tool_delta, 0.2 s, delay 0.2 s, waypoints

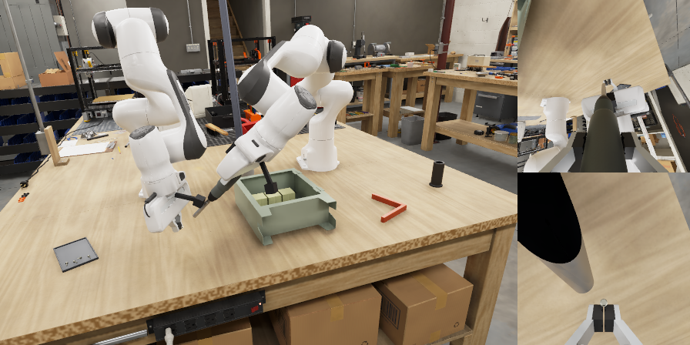R -257 488 847, 19 98 -4, -22 0 -97, 2. L -90 336 817, -67 73 16, -40 -17 -90, 37. Camera 582, -2 37 93, 100 5 0

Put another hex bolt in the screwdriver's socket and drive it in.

R500500500500499502499 L500506518498497501490
